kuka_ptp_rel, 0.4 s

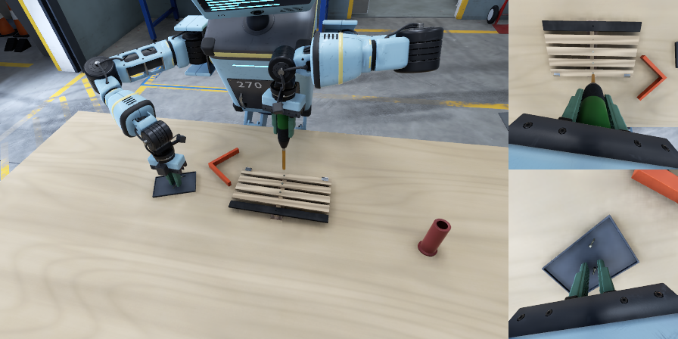R joints 122 52 -110 113 84 -73 66, 462 -251 19, -1 0 -100, 7 100 0, 17. L joints 147 36 -99 127 111 -83 75, 374 119 213, 1 0 -100, -23 -97 0, 37. Torso joints 355. Base. Camera 1078 236 767, -68 -21 -70, -23 97 -7

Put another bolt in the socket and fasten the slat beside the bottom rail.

R: PTP_REL {A1 -0.01, A2 0.21, A3 1.26, A4 -1.06, A5 0.84, A6 -0.98, A7 8.06}
L: GRIP(0.0)
